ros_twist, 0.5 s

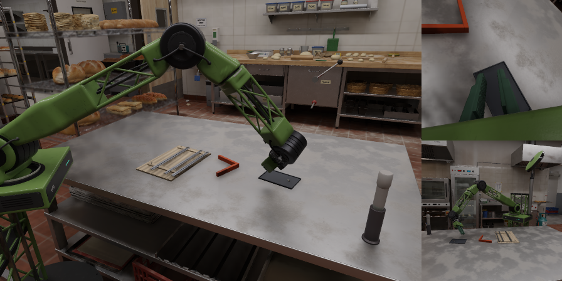R 989 -43 64, 4 75 -67, 83 34 43, 22. Base. Camera 556 -1001 601, 19 91 -38, 98 -21 -3

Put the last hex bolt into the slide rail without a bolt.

twist: {linear: {x: 0.128, y: -0.065, z: -0.011}, angular: {x: 0.42, y: 0.80, z: -0.74}}
gripper: {position: 0.022}
cmd_vel: {linear: {x: 0.000, y: 0.000}, angular: {z: 0.000}}
